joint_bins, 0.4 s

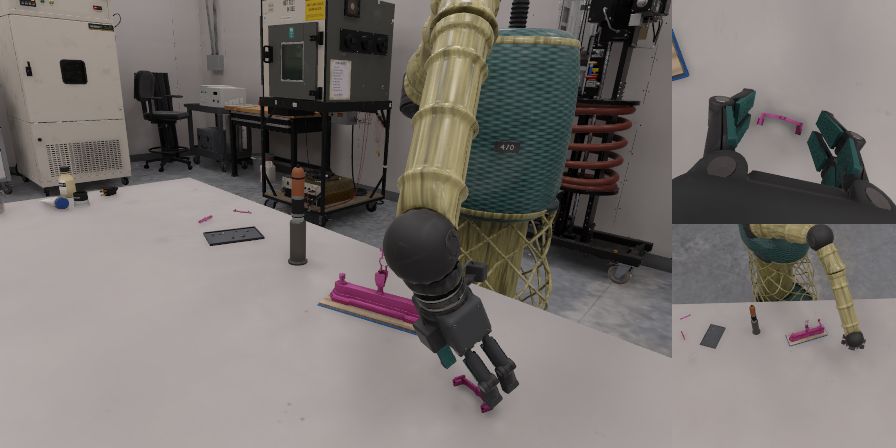R joints 116 -9 -7 75 -141 65 30, 825 -80 46, -30 39 -87, 78 63 1, 79. Torso joints 603. Camera 1378 -160 429, -92 -22 -32, -24 97 3

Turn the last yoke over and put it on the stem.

125 126 127 124 127 131 131 181 128
